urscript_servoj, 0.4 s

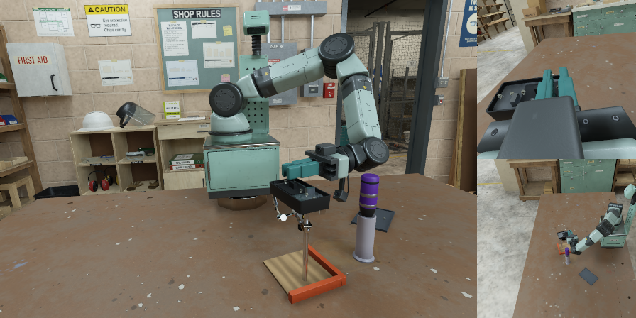R joints -73 67 -36 105 -40 72 146, 385 79 225, 27 -96 -5, -96 -27 3, 11. Camera 917 -73 391, -97 7 -24, 8 100 -4
servoj([-1.2668, 1.1709, -0.6302, 1.8336, -0.6909, 1.2644, 2.5411])
rq_move(225)

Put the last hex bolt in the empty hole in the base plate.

servoj([-1.2524, 1.0161, -0.5771, 1.7740, -0.5753, 1.3772, 2.3849])
rq_move(201)
